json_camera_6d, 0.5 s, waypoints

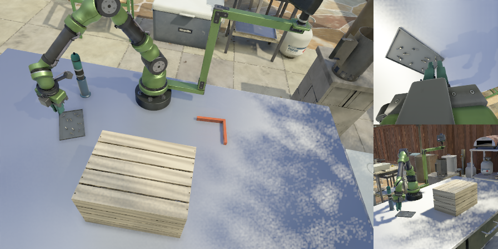R -516 -62 975, -18 51 84, -90 -42 6, 10. Camera 840, 12 -62 -77
{"arm": {"position": [-0.516, -0.062, 0.975], "rotation": [-0.385, 0.753, -0.534, -0.905, -0.422, 0.058], "gripper": 0.010}}

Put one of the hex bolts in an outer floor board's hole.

{"arm": {"position": [-0.516, -0.053, 1.027], "rotation": [-0.458, 0.748, -0.480, -0.887, -0.418, 0.194], "gripper": 0.010}}
